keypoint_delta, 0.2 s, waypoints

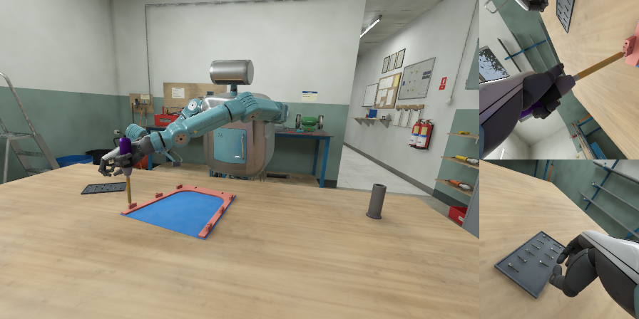R -534 321 892, 12 96 -27, -89 -1 -45, 0, tips 17 37 106, 19 57 108, 6 43 74. L -370 191 614, -39 37 -84, 90 -4 -43, 0, tips 66 -96 79, 21 -30 76, 5 -28 62. Base. Camera 353, 1 24 97, 100 -4 0

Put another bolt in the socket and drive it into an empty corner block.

R500500499503501503495501499t500501501i500500501m500500500 L503504500502499499494499503t499500501i500500492m500495496 B500500500
